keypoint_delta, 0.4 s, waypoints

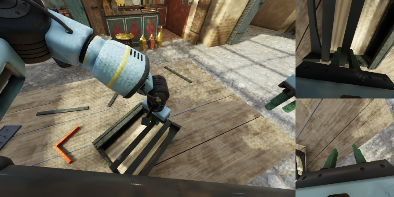R 462 281 204, 0 100 0, 99 0 -16, 46. L 34 429 233, 1 100 1, -75 0 66, 23. Base. Head 4 49. Camera 538, 0 75 66, 100 0 0

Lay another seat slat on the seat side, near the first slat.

L501504502517499482483499512
